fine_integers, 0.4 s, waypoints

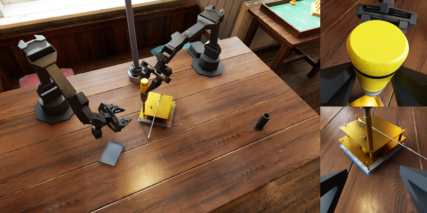R 333 -180 133, -19 81 -56, 97 23 0, 59. L 304 -81 243, 30 -69 -65, -92 -40 0, 33. Camera 937 -359 1001, -54 31 -78, 42 91 7
33331,-18035,13334,-14098,-17799,-7493,5943,30439,-8109,24336,20927,-13734,9594,3338

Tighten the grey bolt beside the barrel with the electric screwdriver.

33336,-18031,13326,-14005,-17843,-7492,5940,30434,-8095,24334,20822,-13695,9683,2357
